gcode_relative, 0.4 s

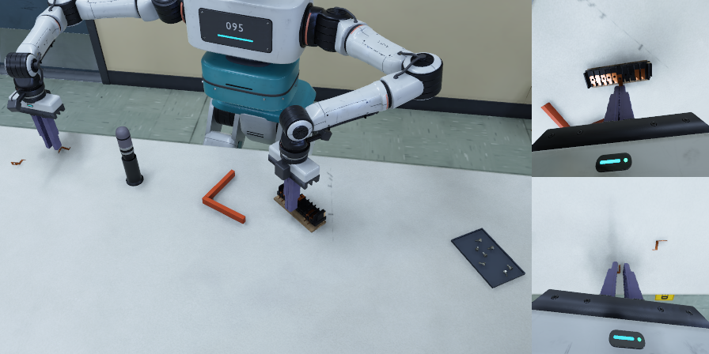R 428 -463 43, 0 0 -100, 5 -100 0, 14. L 428 252 46, 1 0 -100, 52 86 1, 0. Base. Camera 1229 467 961, -67 -24 -70, -33 94 0

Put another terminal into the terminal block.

T1 G91 G1 X-1.2 Y-0.1 Z-23.5 A0.0 B0.0 C0.6 S14.0
T2 G91 G1 X-0.1 Y0.0 Z-4.0 A0.0 B0.0 C0.0 S0.2
